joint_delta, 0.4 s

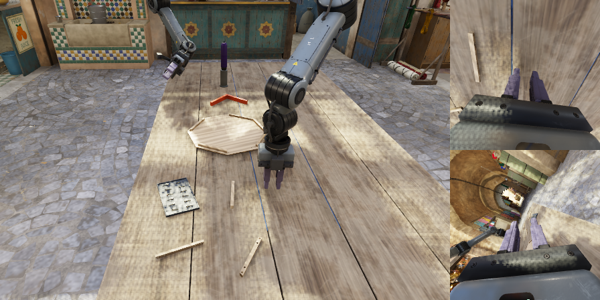R joints -15 57 -77 108 62 25 -92, 258 -197 183, 87 50 0, 29 -50 -82, 26. L joints 57 49 -91 57 -57 -4 132, 485 469 49, 0 0 -100, -57 82 0, 24. Torso joints 542. Base. Camera 1108 771 595, -67 -51 -54, -61 79 1

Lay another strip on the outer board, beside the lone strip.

R500498500497500501501500 L501454494527497464563510 T501 B500500500
